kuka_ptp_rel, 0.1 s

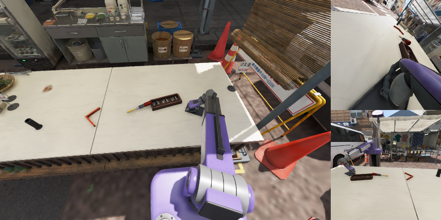R joints 21 70 190 36 -83 -113, 637 -111 757, -1 1 -100, 11 99 1, 0, tips 18 42 102, 20 53 102, 7 32 77, -8 29 70, -16 30 60. Torso joints 683. Base. Head -5 54. Camera 29 164 1653, 58 -5 -81, -9 -100 0

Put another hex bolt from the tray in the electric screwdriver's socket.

GRIP(0.4)
SET_middle({middle_x 0.0, middle_y -0.4, middle_z -1.2})
SET_ring({ring_x 0.0, ring_y -0.3, ring_z -1.1})
